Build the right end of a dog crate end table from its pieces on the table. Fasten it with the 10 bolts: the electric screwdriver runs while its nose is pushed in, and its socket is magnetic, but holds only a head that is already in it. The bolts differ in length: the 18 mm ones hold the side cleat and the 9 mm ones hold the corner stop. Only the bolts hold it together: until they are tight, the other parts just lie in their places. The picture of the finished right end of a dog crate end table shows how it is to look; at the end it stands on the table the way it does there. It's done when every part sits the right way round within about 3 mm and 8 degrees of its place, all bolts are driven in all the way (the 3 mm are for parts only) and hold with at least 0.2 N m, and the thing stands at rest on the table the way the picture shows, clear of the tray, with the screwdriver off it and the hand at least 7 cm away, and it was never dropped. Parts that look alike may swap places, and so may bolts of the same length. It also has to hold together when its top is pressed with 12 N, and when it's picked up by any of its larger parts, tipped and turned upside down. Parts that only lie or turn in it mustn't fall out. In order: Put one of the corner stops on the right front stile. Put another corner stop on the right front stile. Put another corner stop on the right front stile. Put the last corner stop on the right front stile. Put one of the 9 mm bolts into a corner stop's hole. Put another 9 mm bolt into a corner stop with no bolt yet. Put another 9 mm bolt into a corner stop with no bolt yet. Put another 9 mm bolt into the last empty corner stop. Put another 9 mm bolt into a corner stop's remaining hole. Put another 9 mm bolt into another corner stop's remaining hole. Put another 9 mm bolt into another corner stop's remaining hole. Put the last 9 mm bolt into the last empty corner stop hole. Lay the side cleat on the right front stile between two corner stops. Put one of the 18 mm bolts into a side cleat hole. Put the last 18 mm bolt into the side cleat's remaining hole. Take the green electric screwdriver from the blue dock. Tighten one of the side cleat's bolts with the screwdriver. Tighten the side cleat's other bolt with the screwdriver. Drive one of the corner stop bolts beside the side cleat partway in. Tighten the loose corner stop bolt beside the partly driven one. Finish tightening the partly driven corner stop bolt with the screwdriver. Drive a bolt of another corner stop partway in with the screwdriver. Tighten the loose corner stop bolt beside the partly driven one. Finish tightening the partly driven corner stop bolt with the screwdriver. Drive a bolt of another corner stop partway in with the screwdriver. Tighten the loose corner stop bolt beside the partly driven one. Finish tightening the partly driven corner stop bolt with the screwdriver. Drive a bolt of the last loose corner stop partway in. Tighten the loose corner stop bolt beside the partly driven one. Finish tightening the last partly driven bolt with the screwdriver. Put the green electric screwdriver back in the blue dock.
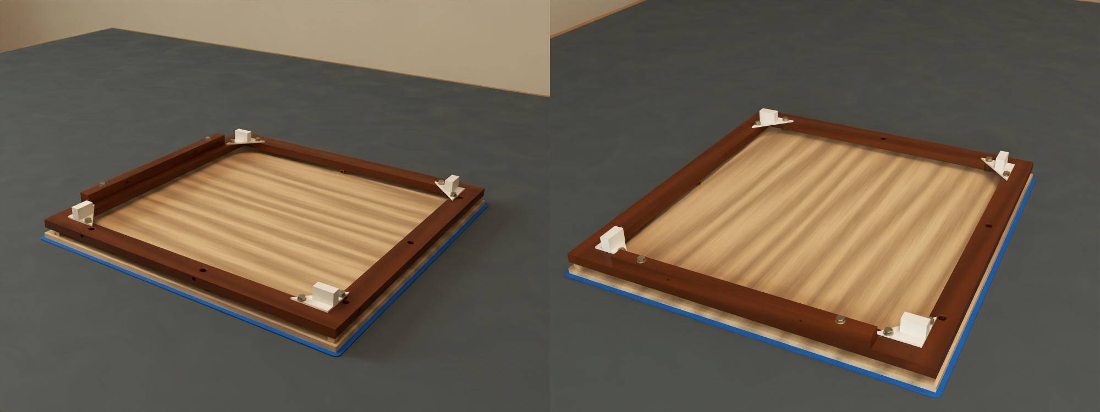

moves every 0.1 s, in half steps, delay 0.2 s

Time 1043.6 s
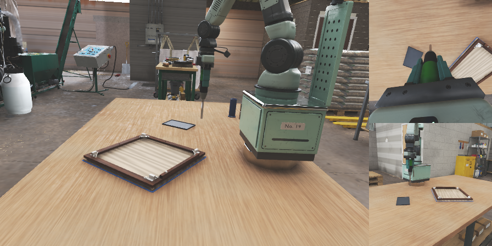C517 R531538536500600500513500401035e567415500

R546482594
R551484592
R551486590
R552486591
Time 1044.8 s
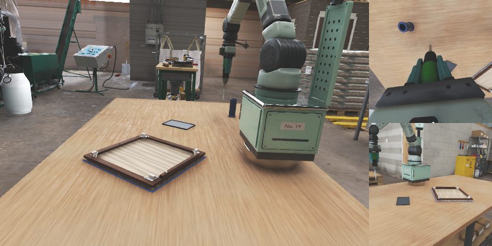C517 R564527596500600500513500401035e576423527

R558476580
R555486574
R545500560
R527520538
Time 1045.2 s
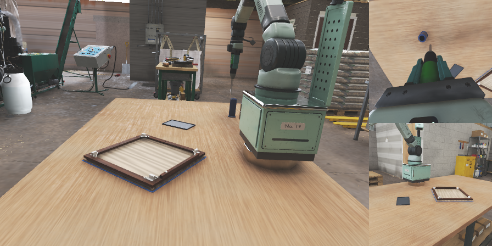C517 R576523612499600500512500401035e580430538

R512530516
R504518504
hold
hold
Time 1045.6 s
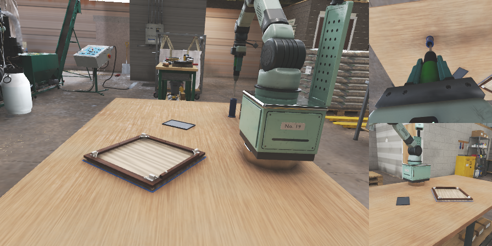C517 R583527621499600500512500401035e583437545

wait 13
R500500500
R501514501
R503534503
R504548502
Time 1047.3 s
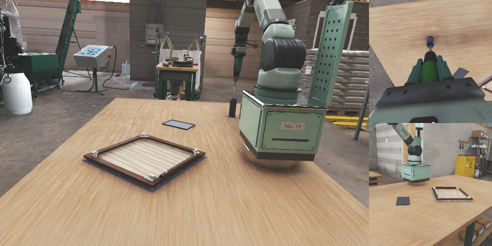C517 R583528621499600500512500401035e583437546

R504550499
R501550499
R499550501
R499550501
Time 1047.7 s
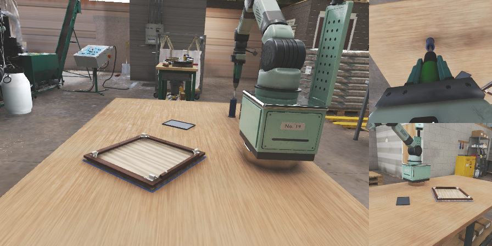C517 R583538621499600500512500401035e583441549

R500548500
R500538500
R501526501
R501518501
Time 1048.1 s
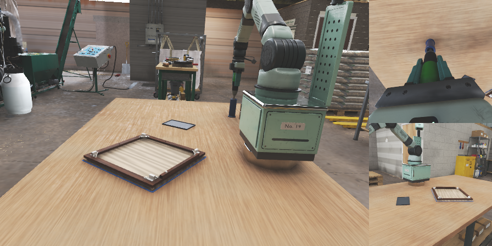C517 R583550621500600500512500401035e582445553

R499516501
R499514501e491510505
R500516500
R500510500
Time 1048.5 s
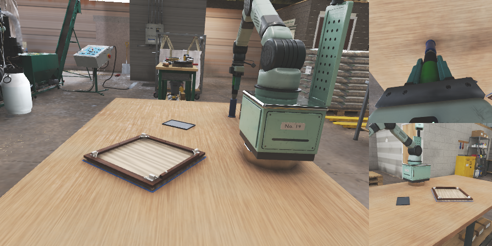C517 R583554622499600500512500401035e582448555

hold
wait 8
R503502500501500499525
hold
hold
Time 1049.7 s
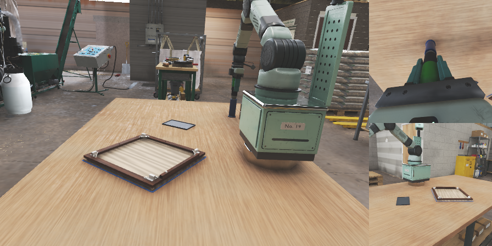C517 R583556622499600500512500401035e582449555

R497500500
hold
hold
R500490500
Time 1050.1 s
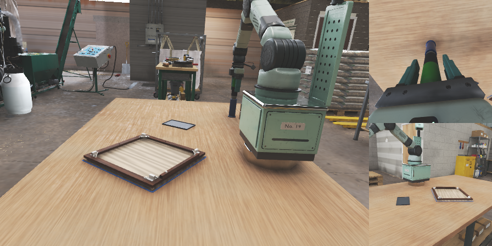C517 R583556622500600500512500401060e581449555

R500470500
R500448500
R500432500
R500422500
